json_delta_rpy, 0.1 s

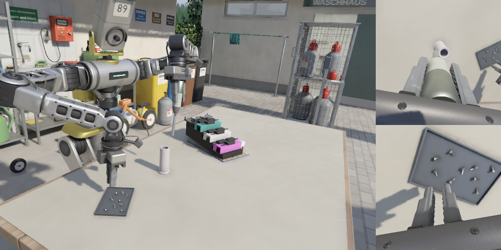R 390 -322 59, -3 -5 -100, 92 -38 -1, 13. L 452 -30 302, 15 -12 -98, -10 -99 10, 34. Base. Camera 963 -850 526, -46 83 -32, 86 51 7

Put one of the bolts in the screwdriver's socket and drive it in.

{"left": {"position": {"x": 6.3, "y": 19.8, "z": 0.2}, "rotation": {"roll": -2.7, "pitch": 0.1, "yaw": -3.0}, "grip": 0.22}}
